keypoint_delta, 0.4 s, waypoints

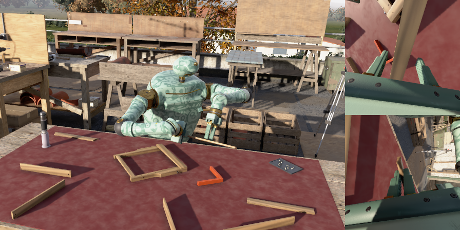R 94 681 1615, 42 50 75, 25 -86 44, 7. L 213 674 1576, -24 87 -43, 42 49 76, 62. Base. Camera 826, 1 33 94, 100 -3 0

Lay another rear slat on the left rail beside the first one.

R500500500502494503498505498 L499507497500499499500499499 B500500500
